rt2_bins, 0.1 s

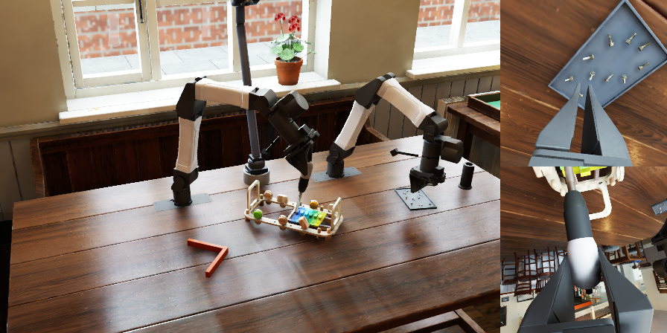R 363 24 209, 48 50 -72, -72 69 0, 34. L 347 448 52, 3 -3 -100, -30 95 -4, 10. Camera 1708 -642 952, -84 30 -44, 34 94 -1

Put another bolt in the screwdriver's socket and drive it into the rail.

0 128 128 128 128 128 128 173 129 131 123 129 129 123 222
